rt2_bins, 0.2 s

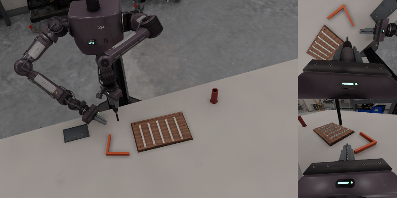R 476 -1 839, 48 83 -28, 87 -50 0, 2. L 504 85 1026, 1 0 -100, -65 -76 0, 32. Base. Camera 1642 324 2324, -66 -3 -75, 3 100 -7

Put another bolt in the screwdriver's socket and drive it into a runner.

0 128 127 128 128 128 128 255 118 95 128 128 128 128 255 128 128 128
